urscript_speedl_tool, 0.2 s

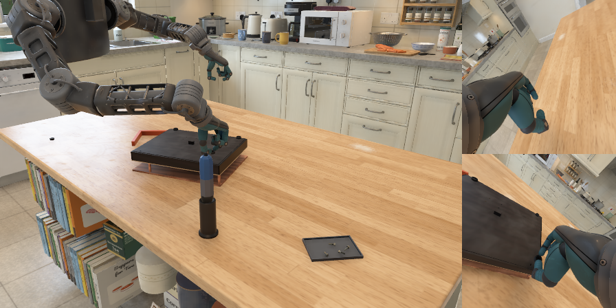R -55 423 1029, 2 100 3, 59 -4 81, 4, tips 18 34 106, 18 61 108, 6 45 65, -10 42 57. L -54 345 1684, 0 100 0, -100 0 8, 16, tips 18 -25 106, 17 -68 107, 6 -43 74, -10 -40 66. Base. Camera 521, 0 38 92, 100 1 0

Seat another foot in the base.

speedl(in_tool([0.006, -0.005, 0.051, 0.00, 0.00, 0.00]), a=5) # right
rq_move(255) # right
set_thumb([0.000, 0.000, 0.000]) # right
set_index([0.000, 0.000, 0.000]) # right
set_middle([0.000, 0.000, 0.000]) # right
set_ring([0.000, 0.000, 0.000]) # right
speedl(in_tool([0.000, 0.000, 0.000, 0.00, 0.00, 0.00]), a=5) # left
rq_move(214) # left
set_thumb([0.000, 0.000, 0.000]) # left
set_index([0.000, 0.000, 0.000]) # left
set_middle([0.000, 0.000, 0.000]) # left
set_ring([0.000, 0.000, 0.000]) # left
set_base([0.000, 0.000, 0.00])
